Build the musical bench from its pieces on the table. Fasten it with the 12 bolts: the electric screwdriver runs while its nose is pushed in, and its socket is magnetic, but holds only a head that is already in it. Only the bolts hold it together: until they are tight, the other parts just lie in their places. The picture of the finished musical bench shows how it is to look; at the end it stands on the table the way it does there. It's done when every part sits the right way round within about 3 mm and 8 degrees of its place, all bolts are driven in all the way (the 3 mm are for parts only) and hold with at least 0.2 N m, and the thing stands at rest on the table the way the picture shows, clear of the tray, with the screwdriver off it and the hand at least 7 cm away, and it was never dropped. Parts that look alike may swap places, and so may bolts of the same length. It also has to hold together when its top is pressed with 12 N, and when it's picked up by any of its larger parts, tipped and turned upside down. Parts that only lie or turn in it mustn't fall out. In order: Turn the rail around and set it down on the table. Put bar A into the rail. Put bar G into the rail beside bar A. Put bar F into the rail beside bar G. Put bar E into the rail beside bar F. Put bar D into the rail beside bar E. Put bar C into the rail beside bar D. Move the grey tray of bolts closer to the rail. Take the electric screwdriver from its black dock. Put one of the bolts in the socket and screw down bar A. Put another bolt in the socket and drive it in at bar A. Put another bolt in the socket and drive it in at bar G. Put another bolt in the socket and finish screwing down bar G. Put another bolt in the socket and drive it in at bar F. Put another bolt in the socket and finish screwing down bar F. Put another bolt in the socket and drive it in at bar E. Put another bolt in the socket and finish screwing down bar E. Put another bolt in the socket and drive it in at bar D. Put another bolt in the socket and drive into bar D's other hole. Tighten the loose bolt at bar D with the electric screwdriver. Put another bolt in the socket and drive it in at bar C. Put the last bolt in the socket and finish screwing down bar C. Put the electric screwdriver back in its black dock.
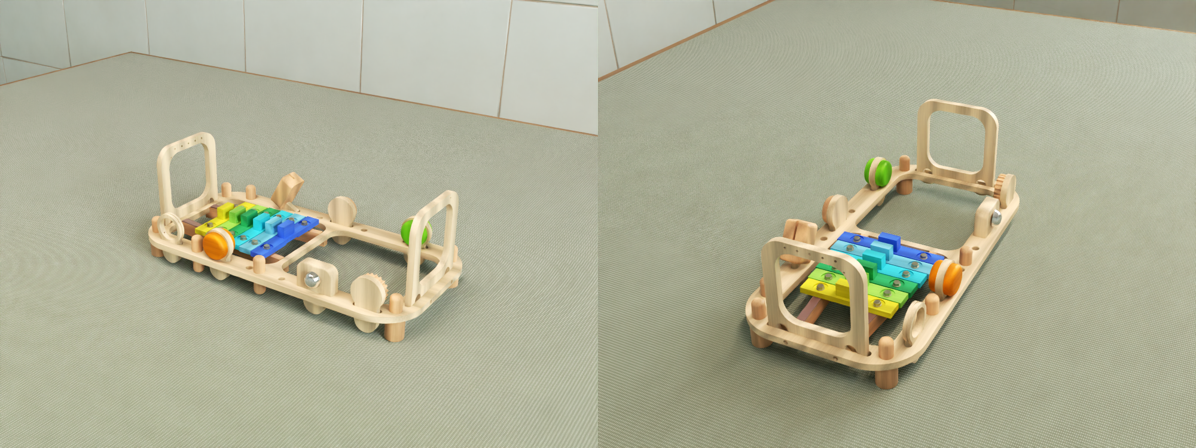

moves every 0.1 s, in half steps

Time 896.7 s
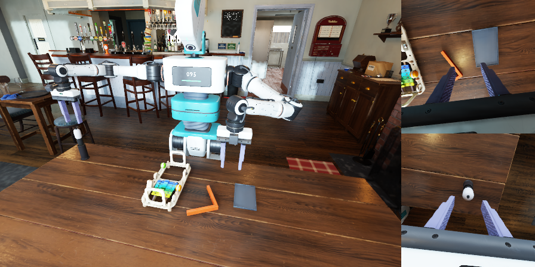C526 R332599492501600498402501519064e362541560 L532618416496600498598503480060e599564452

hold
hold
hold
hold
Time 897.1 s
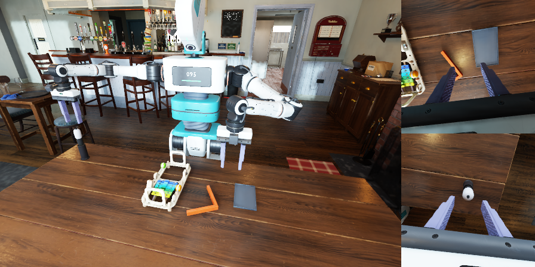C526 R332599492501600498402501519064e362541560 L532618416496600498598503480060e599564452

done
